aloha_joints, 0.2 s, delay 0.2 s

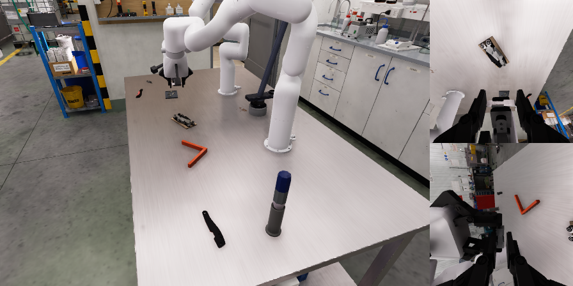R joints 48 -3 -24 136 91 54 141, 448 12 246, 7 93 -37, -3 -37 -93, 16. L joints 38 -5 -11 123 24 56 -83, 453 55 252, -3 -38 -92, 99 -12 2, 47. Camera 621 1123 645, -26 -79 -56, -95 31 0
[0.655, -0.096, -0.184, 2.145, 0.419, 0.974, -1.445, 0.53, 0.845, -0.048, -0.427, 2.376, 1.593, 0.943, 2.464, 0.18]

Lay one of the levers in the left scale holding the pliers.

[0.655, -0.096, -0.184, 2.145, 0.420, 0.976, -1.446, 0.41, 0.843, -0.052, -0.428, 2.380, 1.589, 0.943, 2.464, 0.24]
